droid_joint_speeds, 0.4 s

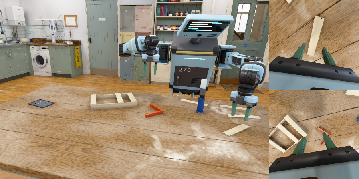R joints 130 59 -79 115 102 -105 57, 451 -291 232, 0 0 -100, 0 100 0, 56. L joints 121 19 -95 46 93 -86 162, 686 221 86, 0 0 -100, 71 70 -1, 56. Torso joints 346. Base. Camera 1631 -119 491, -93 -22 -31, -23 97 2

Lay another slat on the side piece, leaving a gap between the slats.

[0.00, 0.00, 0.00, 0.00, 0.00, 0.00, 0.00, 0.49, -0.21, 0.03, 0.01, 0.02, -0.10, 0.18, 0.00, 0.49, 0.000, 0.000, 0.000, 0.000]
